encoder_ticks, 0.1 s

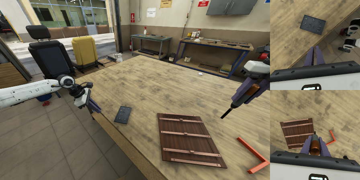R joints 101 51 -84 68 -89 106 28, 540 -400 1047, 0 0 -100, -18 -98 0, 30. L joints 74 70 -84 96 -83 65 -42, 484 329 861, 16 -32 -93, -90 -44 0, 10. Torso joints 357. Base. Camera 155 17 1338, 77 15 -62, 20 -98 0
3194,2623,1094,2817,1034,3254,2363,30,2889,2846,1092,3145,1108,2791,1574,10,357,0,0,2048

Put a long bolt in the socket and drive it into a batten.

3193,2619,1096,2825,1036,3255,2370,0,2893,2830,1089,3141,1095,2799,1579,10,357,0,0,2048
